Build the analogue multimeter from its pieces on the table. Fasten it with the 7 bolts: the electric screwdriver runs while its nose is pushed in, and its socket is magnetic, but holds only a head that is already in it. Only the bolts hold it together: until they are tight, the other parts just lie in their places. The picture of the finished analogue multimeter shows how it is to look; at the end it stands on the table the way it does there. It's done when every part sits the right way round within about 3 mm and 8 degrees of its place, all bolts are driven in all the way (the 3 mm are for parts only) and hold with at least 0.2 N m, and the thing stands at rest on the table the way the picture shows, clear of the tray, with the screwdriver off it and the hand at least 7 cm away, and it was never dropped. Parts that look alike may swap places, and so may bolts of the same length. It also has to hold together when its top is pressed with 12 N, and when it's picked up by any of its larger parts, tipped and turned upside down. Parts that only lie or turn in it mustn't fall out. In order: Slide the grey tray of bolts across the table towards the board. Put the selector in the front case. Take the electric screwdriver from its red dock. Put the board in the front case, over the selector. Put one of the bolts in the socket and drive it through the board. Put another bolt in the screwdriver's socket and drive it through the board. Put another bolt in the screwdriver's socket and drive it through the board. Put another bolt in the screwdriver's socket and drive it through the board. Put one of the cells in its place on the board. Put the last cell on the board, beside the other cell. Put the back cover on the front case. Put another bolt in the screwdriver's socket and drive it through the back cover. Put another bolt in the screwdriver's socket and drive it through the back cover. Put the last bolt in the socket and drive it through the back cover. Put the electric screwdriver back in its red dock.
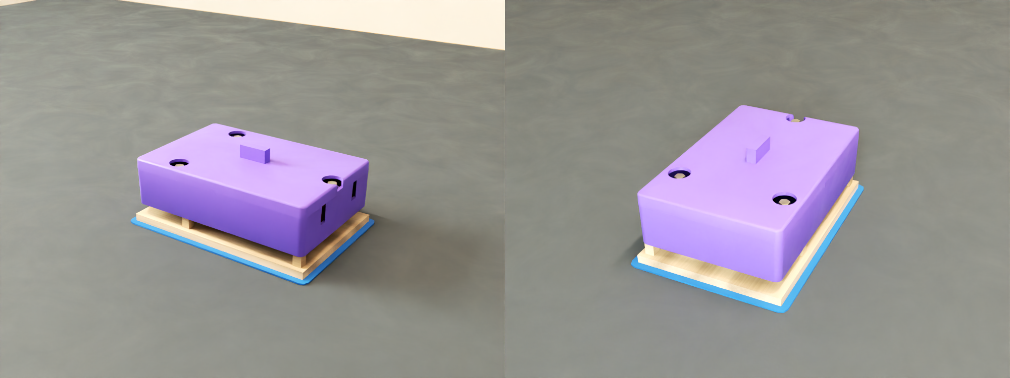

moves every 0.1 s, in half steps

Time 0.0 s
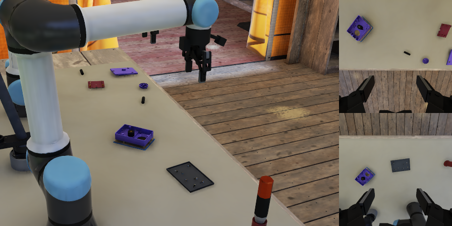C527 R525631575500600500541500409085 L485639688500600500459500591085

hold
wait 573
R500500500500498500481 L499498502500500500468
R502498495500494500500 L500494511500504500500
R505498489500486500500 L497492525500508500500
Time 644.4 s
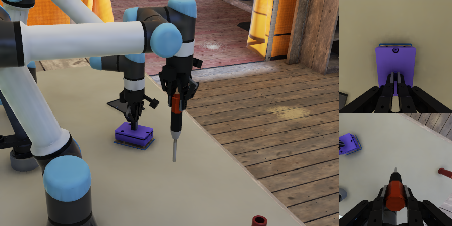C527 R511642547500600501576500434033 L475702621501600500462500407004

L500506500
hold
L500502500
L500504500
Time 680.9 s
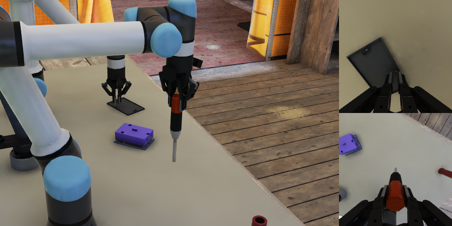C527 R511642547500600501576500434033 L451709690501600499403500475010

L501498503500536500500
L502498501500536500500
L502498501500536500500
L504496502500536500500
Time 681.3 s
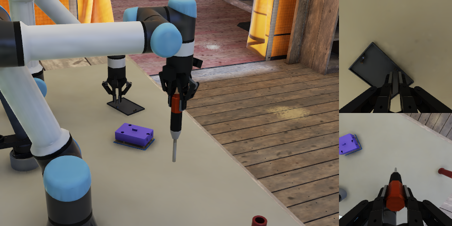C527 R511642547500600501576500434033 L452708690500600499400501503010

L504496502500538500500
L502498501500538500500
L502498501500538500500
L502496501500536500500
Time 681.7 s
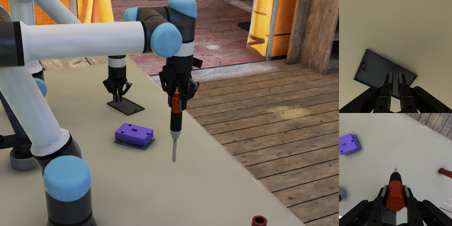C527 R511642547500600501576500434033 L452708690500600499405501532010

L502496501500536500500
L502498501500538500500
L502500501500538500500
L502498501500534500500
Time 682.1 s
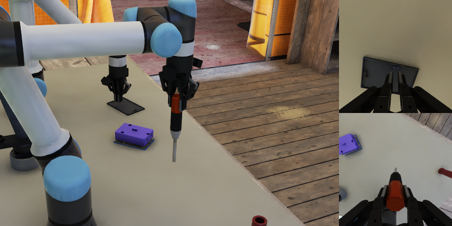C527 R511642547500600501576500434033 L453707690500600499418501557010

L502498501500528500500
L502500501500522500500
L500502500500516500500
L500500500500508500500
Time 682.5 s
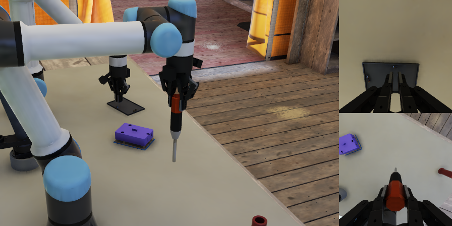C527 R511642547500600501576500434033 L453707691500600499429501571010

L500500500
hold
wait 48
L500500500500502500507
L500504500
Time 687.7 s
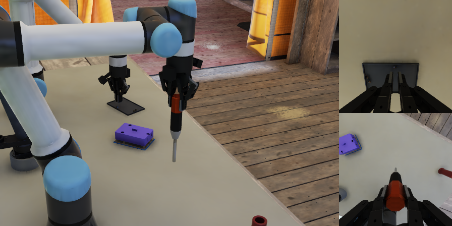C527 R511642547500600501576500434033 L453707691500600499430501572015

L500508500
L498510499
L498510499
L498512499
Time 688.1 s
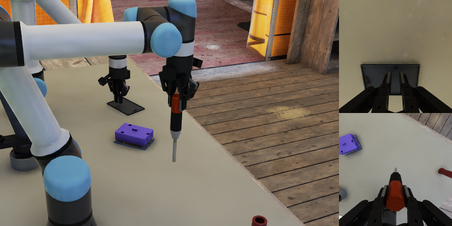C527 R511642547500600501576500434033 L453709691500600499430501572017

L500512500
L500512500
L500512500
L500510500
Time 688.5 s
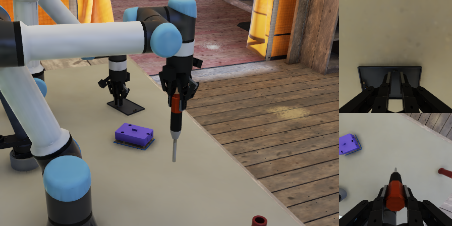C527 R511642547500600501576500434033 L453712690500600499430501572017

L500508500
L500506500
L500506500
L500504500
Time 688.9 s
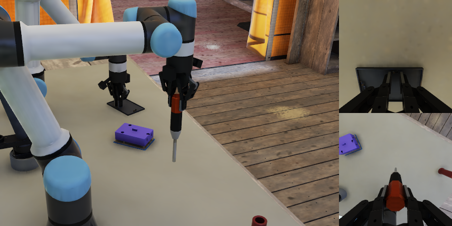C527 R511642547500600501576500434033 L453713690500600499430501572017

L500504500
hold
L500504500
hold
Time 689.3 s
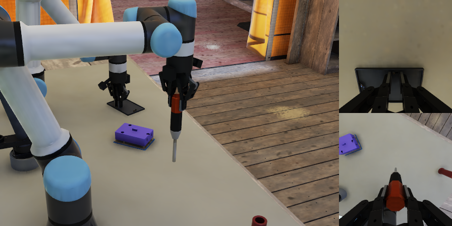C527 R511642547500600501576500434033 L453714690500600499430501572017

L500500500
hold
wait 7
L500500500500500500493
hold
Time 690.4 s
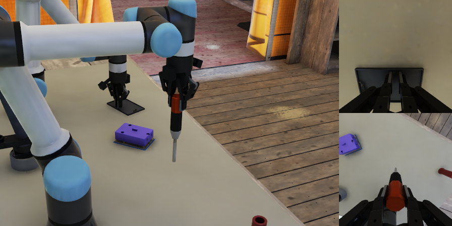C527 R511642547500600501576500434033 L453714691500600499430501572012

hold
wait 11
L500498500
L501498503
L506498507
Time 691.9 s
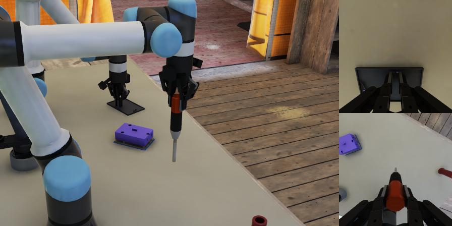C527 R511642547500600501576500434033 L453713691500600499430501572012

L509500509
L511500509
L511500509
L510500511
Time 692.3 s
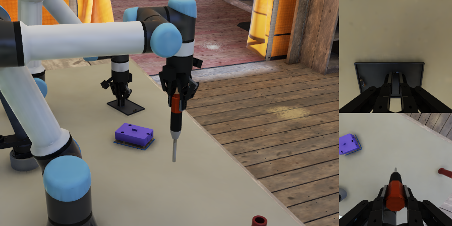C527 R511642547500600501576500434033 L456713693500600499430501572012

L509500509
L506500505
L504500502500500500504
hold
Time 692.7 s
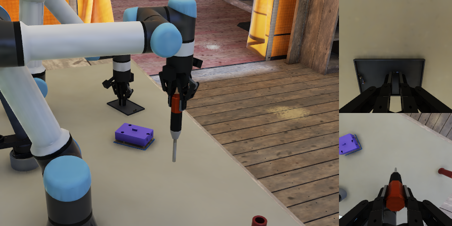C527 R511642547500600501576500434033 L457713694500600499430501572017

hold
hold
L500498500
L498492499
L497488501500496500500
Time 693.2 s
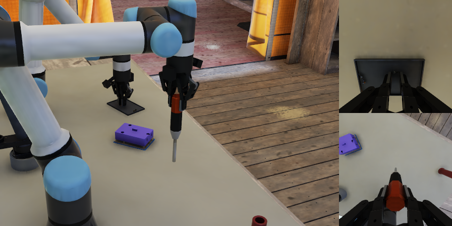C527 R511642547500600501576500434033 L456713694500600499430501572016

L499490502500484500500
L500496500500472500494
L498498499500466500500
L496500500502464501500
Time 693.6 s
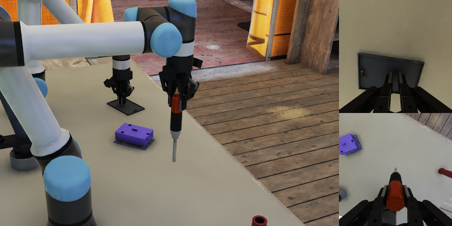C527 R511642547500600501576500434033 L456711694500600499419501558010

L497498501502462501500
L497498501500462500500
L497498501500462500500
L498498499502462501500
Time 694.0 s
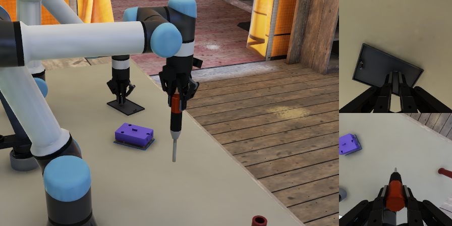C527 R511642547500600501576500434033 L456711694500600500405500532010

L498498499502462501500
L496498500500462500500
L496498500500462500500
L497498501502464501500
